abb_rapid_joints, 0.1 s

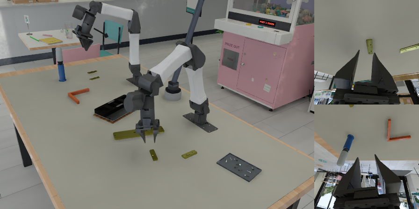R joints -19 0 76 78 93 -20, 350 -424 248, 40 -19 -90, 3 98 -19, 42. L joints -8 18 97 55 105 41, 411 368 58, 12 28 -95, -78 62 9, 37. Camera 965 1171 723, -52 -72 -45, -82 58 3
T_ROB_R: MoveAbsJ [-18.9,0.1,76.2,77.7,92.6,-20.4], vmax, fine, tool0;
T_ROB_R: g_MoveTo 42.0;
T_ROB_L: MoveAbsJ [-8.2,18.2,96.9,55.5,105.3,41.3], vmax, fine, tool0;
T_ROB_L: g_MoveTo 37.0;

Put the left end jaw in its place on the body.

T_ROB_R: MoveAbsJ [-25.7,0.0,76.9,76.6,93.0,-27.7], vmax, fine, tool0;
T_ROB_L: MoveAbsJ [-10.3,16.8,100.7,51.0,107.6,49.0], vmax, fine, tool0;
